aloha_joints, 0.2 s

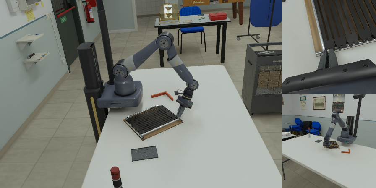R joints 10 63 83 -25 60 -27, 433 -150 34, -43 -30 -85, -57 82 0, 6. Torso joints 531. Base. Camera 399 -1564 986, -13 87 -48, 99 9 -10
[0.176, 1.093, 1.452, -0.442, 1.045, -0.474, 0.05, 0.531, 0.000, 0.000, 0.000]

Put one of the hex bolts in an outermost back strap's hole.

[0.176, 1.092, 1.453, -0.442, 1.046, -0.474, 0.19, 0.531, 0.000, 0.000, 0.000]
